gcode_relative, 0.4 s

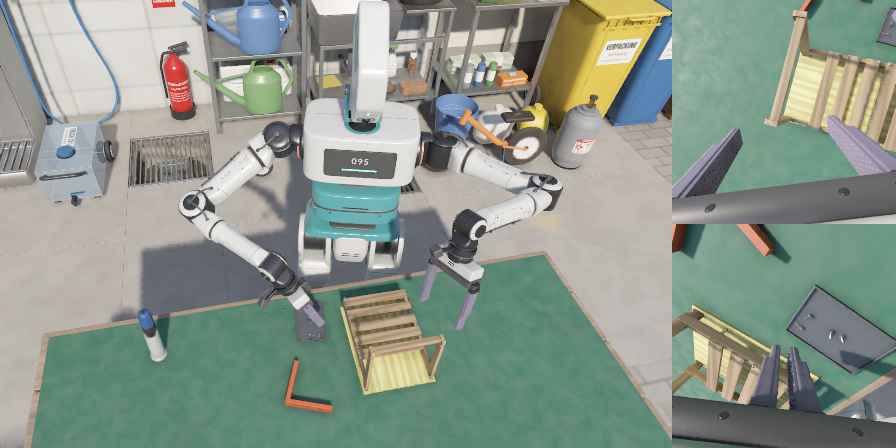R 411 -91 86, 3 49 -87, -83 -47 -29, 11. L 489 234 280, 29 -12 -95, -77 -62 -16, 116. Base. Camera 1306 -53 1395, -71 0 -71, -5 100 4

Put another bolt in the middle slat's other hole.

T1 G91 G1 X2.7 Y-17.4 Z-16.6 A-3.7 B12.6 C-25.8 S11.1
